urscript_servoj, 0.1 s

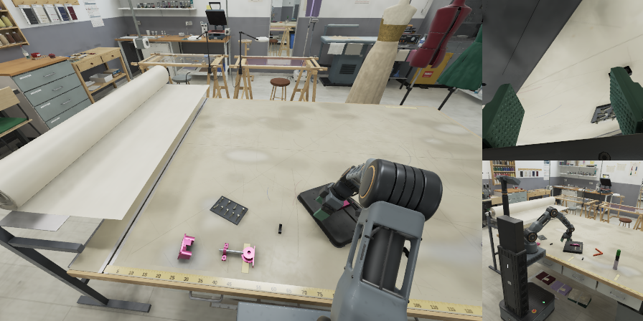R joints 21 43 92 25 57 -106, 527 -105 848, -2 38 -92, -93 32 15, 84. Torso joints 465. Base. Camera 25 174 1502, 76 7 -64, 9 -100 0
servoj([0.3597, 0.7467, 1.6104, 0.4357, 0.9918, -1.8492])
rq_move(27)
set_torso([0.465])
set_base([0.000, 0.000, 0.0000])

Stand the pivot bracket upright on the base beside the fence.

servoj([0.3509, 0.7246, 1.6695, 0.5211, 1.0024, -1.7596])
set_base([0.000, 0.000, 0.0004])
